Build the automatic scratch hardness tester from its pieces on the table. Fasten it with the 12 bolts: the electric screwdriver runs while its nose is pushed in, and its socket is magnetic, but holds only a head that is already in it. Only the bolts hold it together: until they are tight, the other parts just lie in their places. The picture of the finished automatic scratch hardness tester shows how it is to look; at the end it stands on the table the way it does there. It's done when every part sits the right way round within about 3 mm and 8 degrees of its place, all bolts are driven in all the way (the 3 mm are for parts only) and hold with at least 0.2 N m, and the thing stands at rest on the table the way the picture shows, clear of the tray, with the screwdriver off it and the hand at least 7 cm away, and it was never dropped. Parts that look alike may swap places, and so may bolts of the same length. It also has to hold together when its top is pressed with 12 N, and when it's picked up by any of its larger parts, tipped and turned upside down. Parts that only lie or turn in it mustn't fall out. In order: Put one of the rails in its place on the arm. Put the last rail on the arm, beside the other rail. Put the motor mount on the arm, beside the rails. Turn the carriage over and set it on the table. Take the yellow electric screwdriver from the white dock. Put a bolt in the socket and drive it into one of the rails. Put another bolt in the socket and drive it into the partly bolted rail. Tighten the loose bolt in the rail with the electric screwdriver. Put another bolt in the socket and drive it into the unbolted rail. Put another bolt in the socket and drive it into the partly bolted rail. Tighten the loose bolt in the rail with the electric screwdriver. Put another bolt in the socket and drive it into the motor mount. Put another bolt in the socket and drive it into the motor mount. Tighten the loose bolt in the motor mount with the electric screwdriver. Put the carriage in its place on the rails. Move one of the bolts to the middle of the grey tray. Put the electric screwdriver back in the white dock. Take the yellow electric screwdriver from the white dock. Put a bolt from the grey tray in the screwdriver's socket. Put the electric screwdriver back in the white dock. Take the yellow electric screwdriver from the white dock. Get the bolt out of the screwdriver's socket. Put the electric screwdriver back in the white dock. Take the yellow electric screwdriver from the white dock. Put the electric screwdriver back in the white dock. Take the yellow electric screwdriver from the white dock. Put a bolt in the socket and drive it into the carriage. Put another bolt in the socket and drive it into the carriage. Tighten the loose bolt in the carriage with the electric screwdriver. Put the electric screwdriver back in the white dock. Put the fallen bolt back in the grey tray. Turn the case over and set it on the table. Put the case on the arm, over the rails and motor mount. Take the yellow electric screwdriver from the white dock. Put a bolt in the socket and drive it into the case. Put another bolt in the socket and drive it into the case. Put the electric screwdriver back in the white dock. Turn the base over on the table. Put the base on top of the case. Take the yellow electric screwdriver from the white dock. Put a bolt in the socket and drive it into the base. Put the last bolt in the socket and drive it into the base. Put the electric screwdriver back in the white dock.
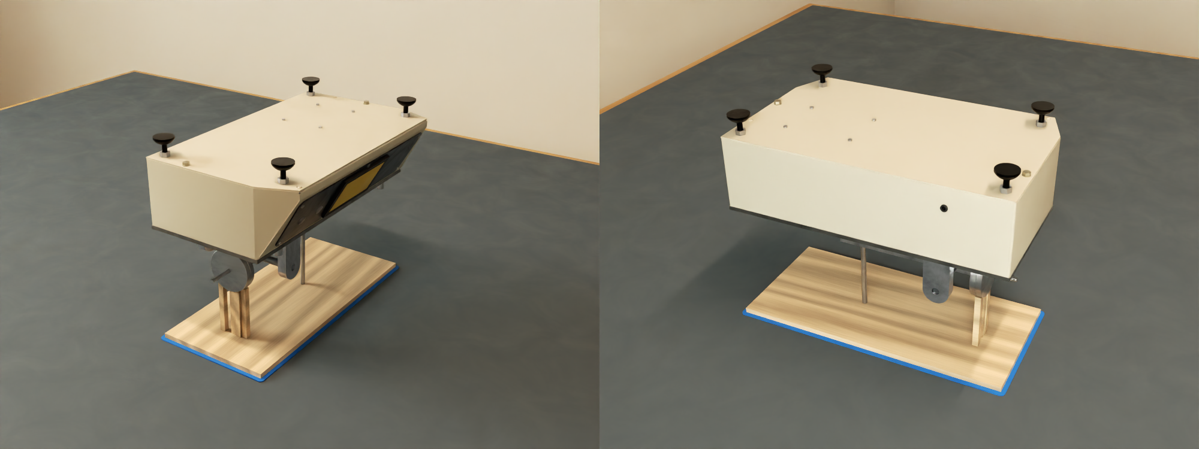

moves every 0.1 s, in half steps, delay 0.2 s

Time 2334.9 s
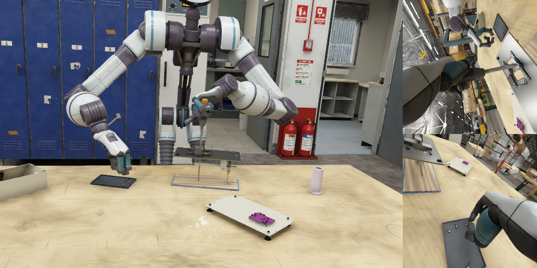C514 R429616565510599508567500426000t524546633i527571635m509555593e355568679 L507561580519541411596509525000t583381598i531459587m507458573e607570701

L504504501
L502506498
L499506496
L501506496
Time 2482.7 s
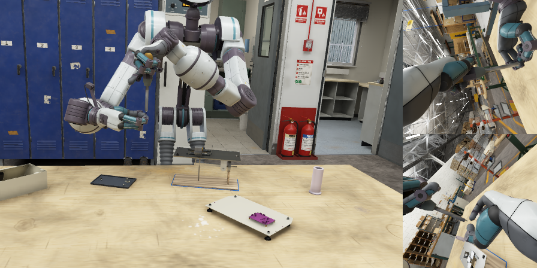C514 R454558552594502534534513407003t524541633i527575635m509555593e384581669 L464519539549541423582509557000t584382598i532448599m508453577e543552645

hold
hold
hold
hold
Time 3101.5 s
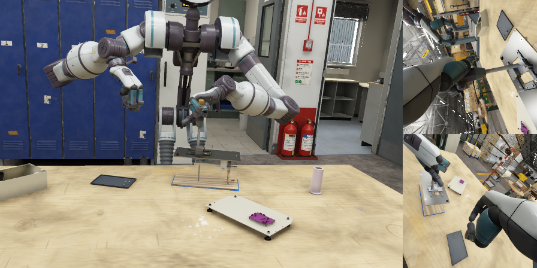C514 R434559584500600500565500424000t524546633i527571636m509554592e334537674 L504560576519540410596512525000t585382598i531457585m507455574e607568696

hold
L500506500
hold
L500506498
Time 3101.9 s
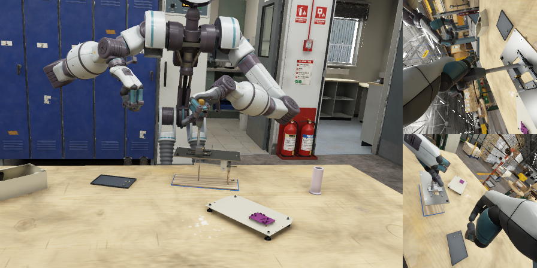C514 R434559584500600500565500424000t524546633i527571636m509554592e334537674 L504560576519540410596512525000t585382598i531457585m507455574e607568696

L501506496
L500506498
hold
hold
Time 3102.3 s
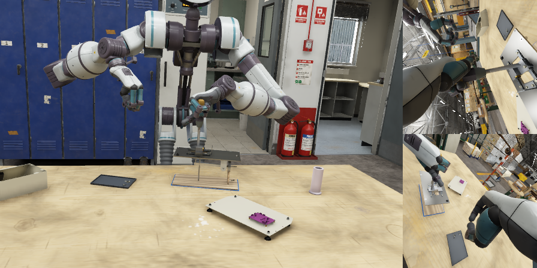C514 R434559584500600500565500424000t524546633i527571636m509554592e334537674 L504560576519540410596512525000t585382598i531457585m507455574e607568696

hold
hold
hold
hold
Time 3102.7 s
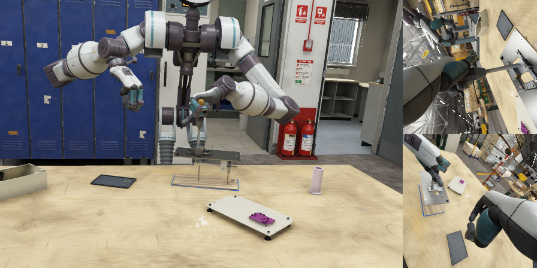C514 R434559584500600500565500424000t524546633i527571636m509554592e334537674 L504560576519540410596512525000t585382598i531457585m507455574e607568696

hold
hold
hold
hold
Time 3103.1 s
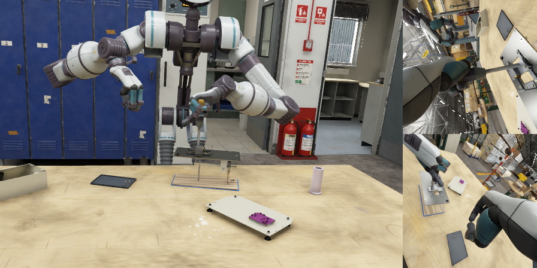C514 R434559584500600500565500424000t524546633i527571636m509554592e334537674 L504560576519540410596512525000t585382598i531457585m507455574e607568696

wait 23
L502510500
L502512500
L500510498
hold
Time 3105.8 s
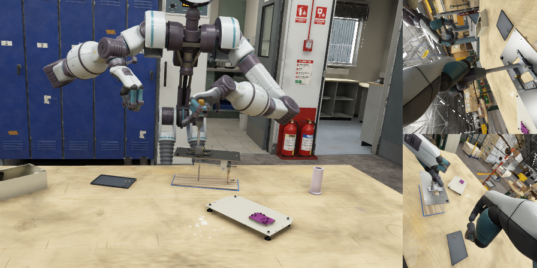C514 R434559584500600500565500424000t524546633i527571636m509554592e334537674 L504561576519540410596512525000t585382598i531457585m507455574e607568696

hold
hold
hold
L502508500
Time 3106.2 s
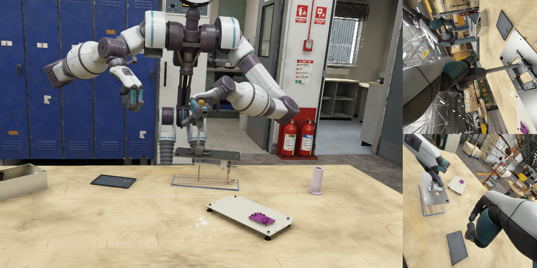C514 R434559584500600500565500424000t524546633i527571636m509554592e334537674 L504561576519540410596512525000t585382598i531457585m507455574e607568696

hold
L500508498
hold
hold
